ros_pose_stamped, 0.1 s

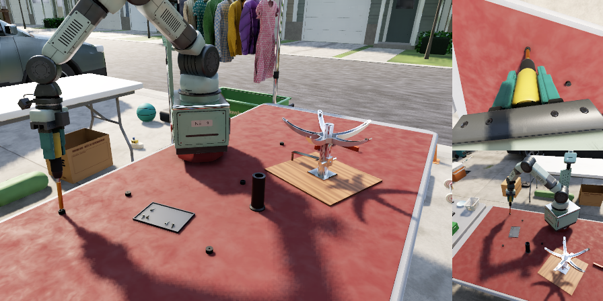R -441 -341 181, -3 -15 -99, 34 93 -15, 34. Camera -134 -1239 548, 18 90 -40, 98 -19 1
pose: {position: {x: -0.4412, y: -0.3411, z: 0.1808}, orientation: {x: -0.171, y: -0.982, z: 0.076, w: 0.004}}
gripper: {position: 0.0342}

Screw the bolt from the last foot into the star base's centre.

pose: {position: {x: -0.4414, y: -0.3421, z: 0.1803}, orientation: {x: -0.171, y: -0.982, z: 0.077, w: 0.004}}
gripper: {position: 0.0000}
